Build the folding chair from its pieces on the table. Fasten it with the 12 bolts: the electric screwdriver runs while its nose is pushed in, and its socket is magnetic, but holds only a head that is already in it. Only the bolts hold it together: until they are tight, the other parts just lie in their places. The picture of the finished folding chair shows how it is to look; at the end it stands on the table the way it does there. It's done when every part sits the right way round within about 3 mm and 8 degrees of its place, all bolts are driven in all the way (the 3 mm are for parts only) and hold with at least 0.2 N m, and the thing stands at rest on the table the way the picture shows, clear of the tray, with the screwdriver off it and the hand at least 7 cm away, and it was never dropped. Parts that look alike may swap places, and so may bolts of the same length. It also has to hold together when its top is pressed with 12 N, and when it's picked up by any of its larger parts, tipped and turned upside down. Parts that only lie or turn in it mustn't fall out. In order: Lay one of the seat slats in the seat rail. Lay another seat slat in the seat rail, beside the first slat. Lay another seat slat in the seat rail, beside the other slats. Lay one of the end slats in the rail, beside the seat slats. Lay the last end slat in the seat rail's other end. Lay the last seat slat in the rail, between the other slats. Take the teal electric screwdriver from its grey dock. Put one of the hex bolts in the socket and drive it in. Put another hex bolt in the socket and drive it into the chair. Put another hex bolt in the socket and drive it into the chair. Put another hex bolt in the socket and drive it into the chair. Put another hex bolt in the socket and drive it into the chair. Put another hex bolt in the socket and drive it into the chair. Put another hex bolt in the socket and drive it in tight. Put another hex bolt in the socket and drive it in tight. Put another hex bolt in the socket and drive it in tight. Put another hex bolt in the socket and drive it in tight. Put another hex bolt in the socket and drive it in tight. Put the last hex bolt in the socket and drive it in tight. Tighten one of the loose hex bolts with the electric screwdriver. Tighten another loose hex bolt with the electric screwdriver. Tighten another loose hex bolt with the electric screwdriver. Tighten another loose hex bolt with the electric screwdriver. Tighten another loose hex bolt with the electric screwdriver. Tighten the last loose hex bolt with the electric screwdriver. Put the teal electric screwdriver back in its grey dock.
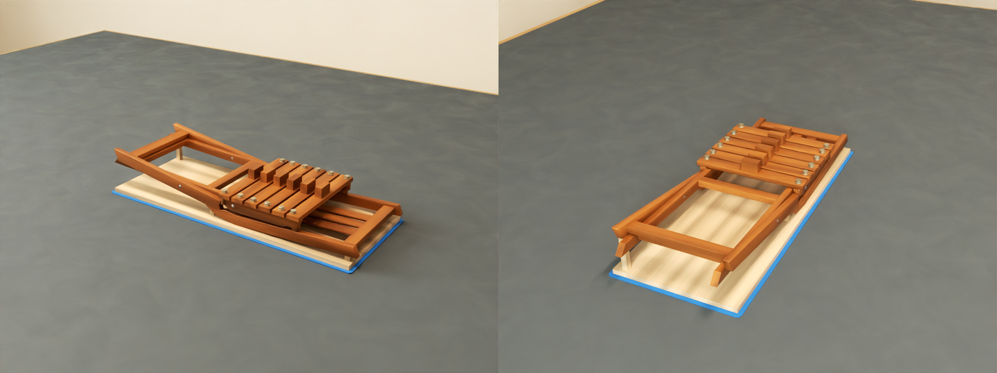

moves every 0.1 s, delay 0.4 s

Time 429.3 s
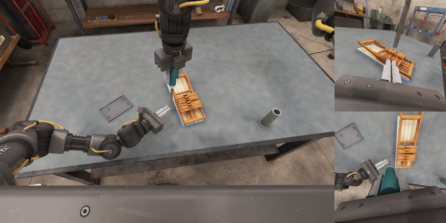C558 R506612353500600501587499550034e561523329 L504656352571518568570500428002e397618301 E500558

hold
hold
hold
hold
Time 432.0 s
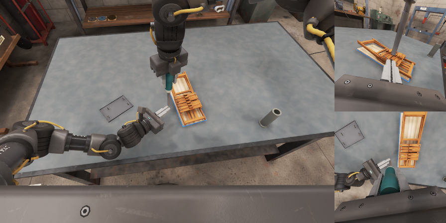C558 R503614351500600501587499549034e558525330 L503656352571518568570500428002e397618300 E500558

L500495500
L500496499
L500498498
L501499498
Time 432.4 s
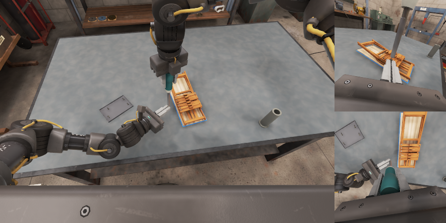C558 R503614351500600501587499549034e558525330 L503653352571518568570500428002e396617301 E500558

L502499500
L501499501
L498499499
L499499499
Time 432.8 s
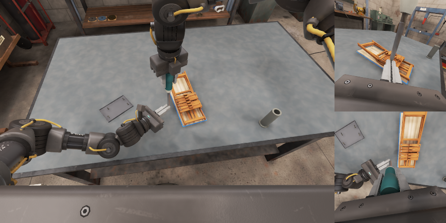C558 R503614351500600501587499549034e558525330 L503652351571518568570500428002e396617301 E500558

L501499500
hold
L498500500
L497500499
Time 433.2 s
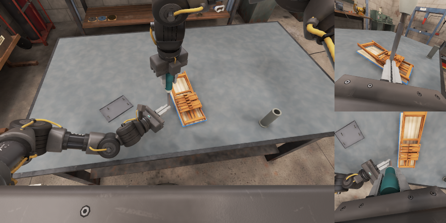C558 R503614351500600501587500549034e558525330 L503652351571518568570500428002e396617301 E500558

L499500499
L501499499
hold
hold
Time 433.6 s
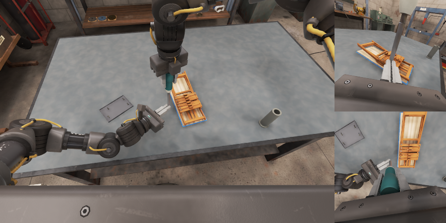C558 R503614351499600501587500549034e558525330 L503652351571518568570500428002e395617301 E500558

hold
hold
hold
hold
hold
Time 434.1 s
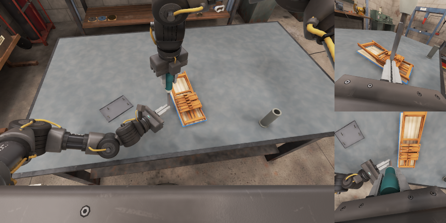C558 R503614351500600501587499549034e558524330 L503652351571518568570500428002e396617301 E500558

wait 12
L500497500503500497500
R499500499 L500494500506500494500
L501493500508500492500
L501492500508499491500
L501494500506500493500
L500496500
L500498501
hold
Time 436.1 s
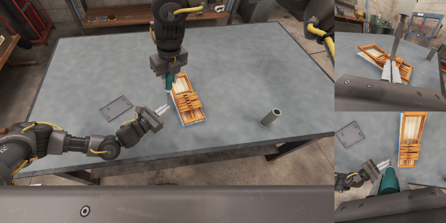C558 R503614351500600501587500549034e558524330 L503651351572508569570500428002e397620298 E500558

R500502500500498500500 L500500500
R501502499500495500500
R501502499500494500500
R500501499500495500500
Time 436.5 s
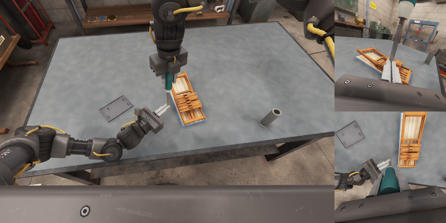C558 R503614351500600501587500549034e558524330 L503650351572503569569499428002e398621298 E500558

R500501500500497500500
L500500499
hold
hold
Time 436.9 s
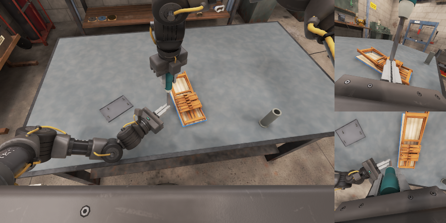C558 R503614351499600501584500554034e558524330 L504651352572503570570499428001e398622297 E500558

hold
hold
hold
hold
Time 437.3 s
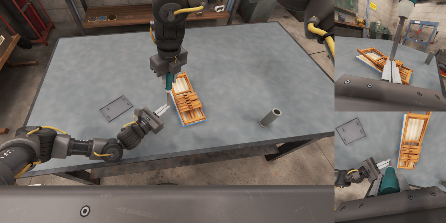C558 R503614351499600501583500555034e558524330 L504651351572502570570499428001e398622297 E500558

hold
hold
hold
hold
L500499500
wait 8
L500499499500500500514
L500499499500500500509
hold
hold
L499500499
L496500495
L490500490
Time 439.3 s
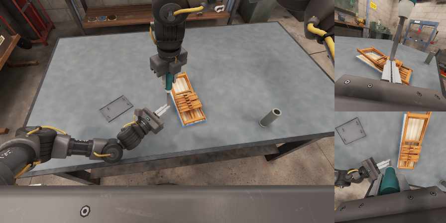C558 R503614351500600501583500555034e558524330 L504651351572503570570499428010e398622297 E500558

L481500485497499500500
L473501483492499500505e473489492
L467503487482498499500
L463505493472497499500
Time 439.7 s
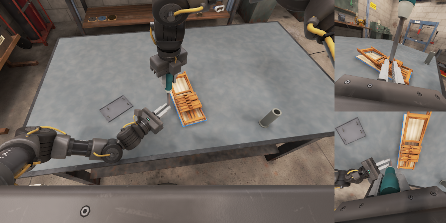C558 R503614351499600501583500555034e558524330 L503651351572503570570499428010e398622297 E500558

L461507497466495499497
L459506499464493500500e461453508
L461506500464491500500
R501499500 L461505502464488501500
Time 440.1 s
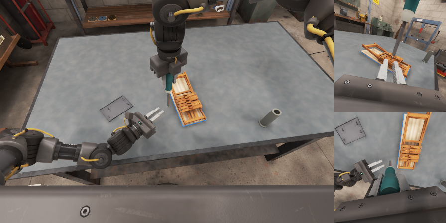C558 R503614351499600501583500555034e558524330 L492652345570513570571487431015e384615294 E500558

R506498503 L461506503464486502500
R512497508500501500500 L461507504466484503500
R522498515 L461508505467482505500e498450524
R531500521500502500500 L462509505467481506500
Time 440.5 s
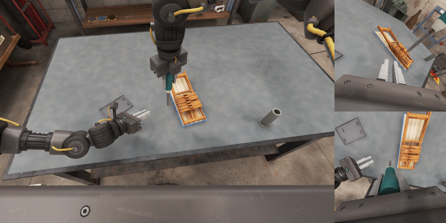C558 R503614351499600501583500555034e558524330 L478653345565541564576461448012e374602296 E500558

R541505527500502500500 L462509505469479507500
R546508531500502500500 L461509504470477508500
R548510532500502500500 L460509503472476510500e518470525
R547510531501502500500 L459509503473475512500
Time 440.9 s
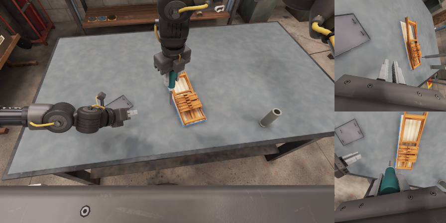C558 R507614354500600501584500555034e561524330 L464656347551569551584448486012e368583302 E500558

R543512528501502500500 L459512504474474514500
R536514523500502500500 L463514504476474514500
R524515516500502500500 L469516504480476514500
R514515509 L476518503484480512500
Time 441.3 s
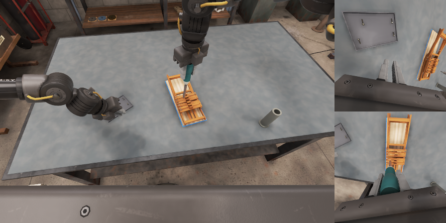C558 R524617365499600501585500552034e572526330 L448659348532590531586459530012e372570311 E500558

R505511504501501499500 L486517501491488508500
R503508501 L494515500496495504500
R500504500 L499510500
L501505501
